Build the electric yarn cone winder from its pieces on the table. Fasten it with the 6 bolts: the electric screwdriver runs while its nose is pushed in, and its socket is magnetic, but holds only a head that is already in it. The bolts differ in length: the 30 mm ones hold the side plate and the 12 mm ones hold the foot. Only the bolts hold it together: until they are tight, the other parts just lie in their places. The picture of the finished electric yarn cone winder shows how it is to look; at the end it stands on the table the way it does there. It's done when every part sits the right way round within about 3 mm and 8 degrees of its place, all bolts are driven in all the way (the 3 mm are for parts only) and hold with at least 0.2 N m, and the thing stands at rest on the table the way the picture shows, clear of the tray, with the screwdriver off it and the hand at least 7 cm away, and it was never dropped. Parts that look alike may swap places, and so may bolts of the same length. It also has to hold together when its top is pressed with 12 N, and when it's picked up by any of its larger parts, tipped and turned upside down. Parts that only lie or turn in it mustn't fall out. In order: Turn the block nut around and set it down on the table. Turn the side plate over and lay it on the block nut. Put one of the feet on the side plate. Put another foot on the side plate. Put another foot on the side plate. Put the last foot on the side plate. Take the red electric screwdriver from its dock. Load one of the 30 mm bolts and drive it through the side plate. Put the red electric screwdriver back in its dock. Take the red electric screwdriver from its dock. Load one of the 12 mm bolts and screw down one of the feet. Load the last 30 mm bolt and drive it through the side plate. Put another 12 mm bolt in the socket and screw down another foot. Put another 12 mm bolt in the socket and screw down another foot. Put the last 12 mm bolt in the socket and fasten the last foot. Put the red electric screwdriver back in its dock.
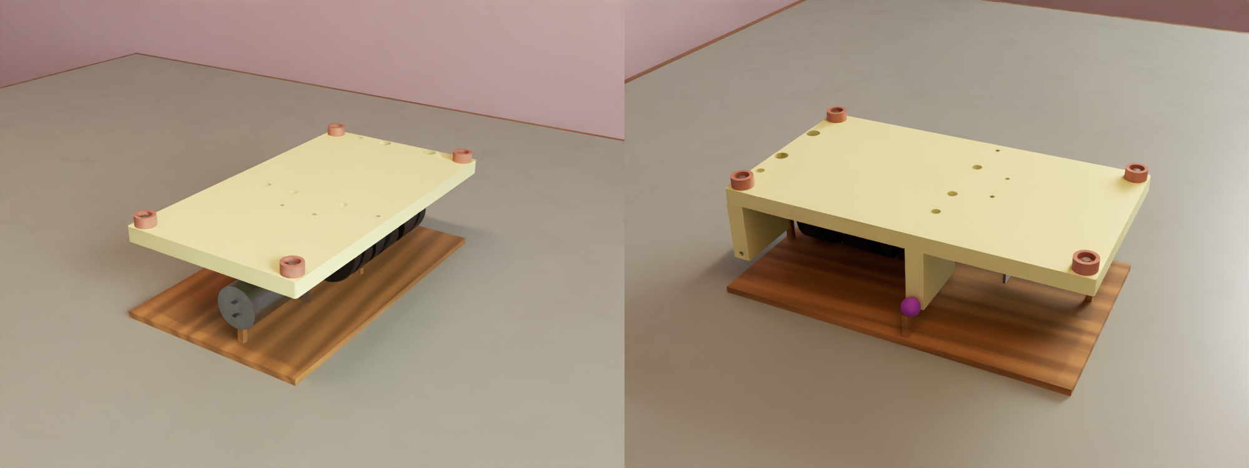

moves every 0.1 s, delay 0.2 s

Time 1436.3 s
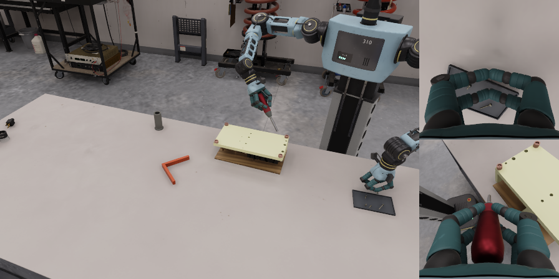C536 R571693576549569447421509439009t518486629i519511628m481510628r481488628e568621670 L666729477493599507600507500000t519506609i519494609m481496608r481505608e735641495

R554518461486498491500i501488494m501491496r501512494e492531477 L500499510498538504500
R554519461486498491500i501488494m501491496r501512494 L500499510498539504500
R553521462485498492500i501488494m501491496r501512494 L500500510498539504500
R553522463485498492500i501488494m501491496r501512494 L499500511498539504500
R553521464485499492500i501488494m501491496r501512494 L499500511498539504500
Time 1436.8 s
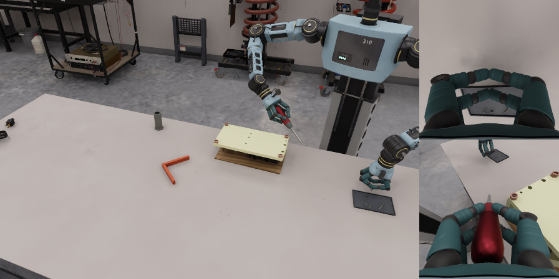C536 R592701561559551437424507435009t518486629i519511628m481510628r481488628e565634661 L665729481492599508585511449000t519506609i519494609m481496608r481505608e736641495

R554520464485499492500i501488494m501491496r501512494 L500500511498539505500
R554520463486499492500i501488494m501491496r501512494 L500500511498539505500e500496499
R553521462486499492500i501488494m501491496r501512494e530558472 L500500511498538505500
R550520463487500493500t500506497i501488494m501491496r501512494 L500499511497538505500
R546520466489500494500i501488494m501491496r501512494e538551475 L499499511497538505500
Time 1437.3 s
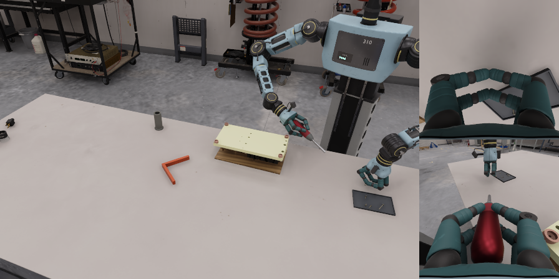C536 R613709546565531431426503432009t518486629i519511628m481510628r481488628e570654650 L665729485490599510546514412000t519506609i519494609m481496608r481505608e737640495

R539518469i501488495m501491497r501512495 L500499512497539506500
R533516472496501498500i501488494m501491496r501512495 L500499512497539506500
R525511477i501488494m501491496r501512495 L500499511497539506500
R519508483i501488494m501491496r501512494 L500500511497538506500t500497498i500504497r500498498
R511504490499500500500i501488494m501491496r501512494 L499500511497538506500i500505497m500503498r500497498
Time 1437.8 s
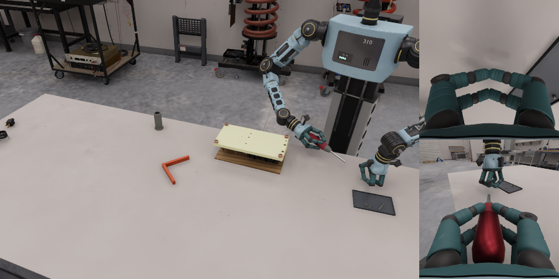C536 R628716533566520428426500432008t519487628i519511628m481510628r481488628e582670640 L664729489489599512493511401000t519506609i519494609m481496608r481505608e737639495

Ri501488494m501491496r501512494 L499499511496538506500t500497497i500506496m500504497r500496497
Ri501488494m501491496r501512494 L499499511496538506500t500496497i500506495
Ri501488494m501491496r501512494 L500499510496537506500i500507495m500505496r500495496
Rt499505498i501488494m501491496r501512494 L500500509497532506500t500496497
Ri501488494m501491496r501512494 L500500507498524504500t500495496i500507494m500506495r500494495
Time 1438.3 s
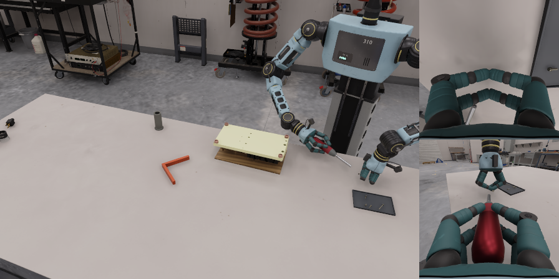C536 R630717530566520428427500432008t519487628i519511628m481510628r481488628e584672638 L664729493487598513444504417000t519506608i519494609m481496608r481505608e738639495

Ri501488494m501491496r501512494 L500500505499515503500t500496497i500507495m500505496r500495496
Ri501488494m501491496r501512494 L500499503t500498499i500504498m500502499r500498499
Ri501488495m501491496r501512495 Li500503498m500501499r500499499
Ri501488495m501491496r501512495
Ri501488495m501491496r501512495
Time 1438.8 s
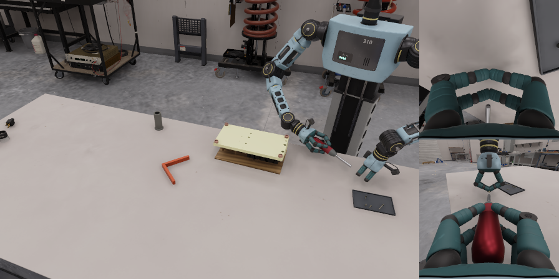C536 R630717530566520428426500432009t518486629i519511628m481510628r481488628e584672638 L664729494486598515427500432000t519506609i519494609m481496608r481505608e738639495

Ri501488494m501491496r501512494
Ri501488494m501491496r501512494
Ri501488494m501491496r501512494
Ri501488495m501491496r501512495
Ri501488495m501491496r501512495
Ri501488495m501491496r501512495
Ri501488495m501491496r501512495 Li500504497m500502499r500498499
Ri501488494m501491496r501512494
Ri501488494m501491496r501512494
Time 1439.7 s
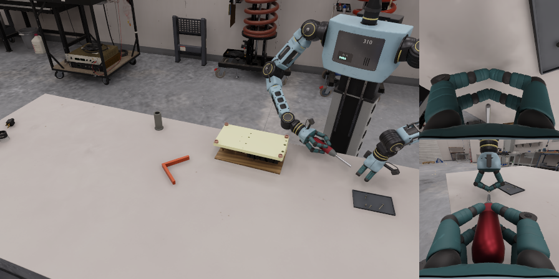C536 R630717530566520428426500432009t518486629i519511628m481510628r481488628e584672638 L664729494486598515427500432000t519506609i519494609m481496607r481505607e738639495

Ri501488494m501491496r501512494
Ri501488495m501491496r501512495
Ri501488495m501491496r501512495
Ri501488495m501491496r501512495
Ri501488494m501491496r501512495
Ri501488494m501491496r501512495
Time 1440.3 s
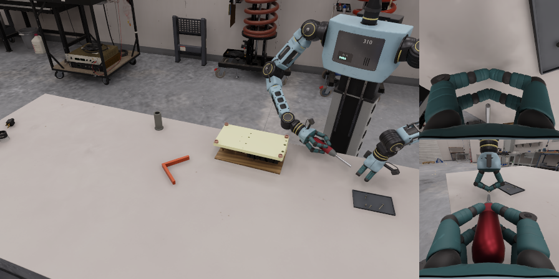C536 R630717530566520428426500432009t518486629i519511628m481510628r481488628e584672638 L664729494486598515427500432000t519506609i519494609m481496608r481504608e738639495

Ri501488494m501491496r501512495
Ri501488494m501491495r501512494
Ri501488494m501491495r501512494
Ri501488494m501491495r501512494
Ri501489494m501491496r501512494
Ri501489495m501491497r501512495
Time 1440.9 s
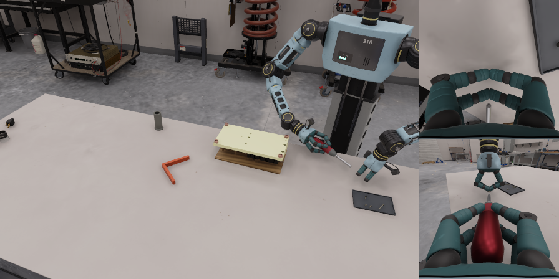C536 R630717530566520428426500432008t518486629i519511628m481510627r481488628e584672638 L664729494486598515427500432000t519506609i519494609m481496608r481504608e738639495

Rt500505499i501488495m501491497r501512495
Ri501488495m501491496r501512495
Ri501488495m501491496r501512495
Ri501488494m501491496r501513494
Rt499506498i501488494m501491496r501513494
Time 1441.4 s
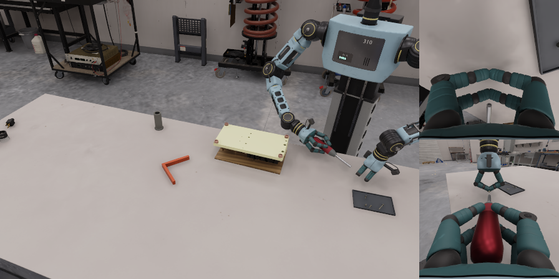C536 R630717530566520428426500432009t519486629i519511628m481510628r481488628e584672638 L664729494486598515427500432000t519506609i519494609m481496608r481504608e738639495

Ri501488494m501491496r501513494
Ri501488494m501491496r501513494
Ri501488494m501491496r501513494
Ri501488494m501491496r501513494
Ri501488494m501491496r501513494
Ri501488494m501491496r501513494
Ri501488494m501491496r501513494
Ri501488494m501491496r501513494
Ri501488494m501491496r501513494
Ri501488494m501491496r501513494
Ri501488494m501491496r501513494
Ri501488494m501491496r501513494
Ri501488494m501491496r501513494
Ri501488494m501491496r501513494
Ri501488494m501491496r501513494
Ri501488494m501491496r501513494
Ri501489494m501491496r501513494
Ri501489494m501491496r501513494
Ri501489494m501491496r501513494
Ri501489495m501491496r501513494
Ri501489495m501491496r501513494
Ri501489495m501491496r501513494
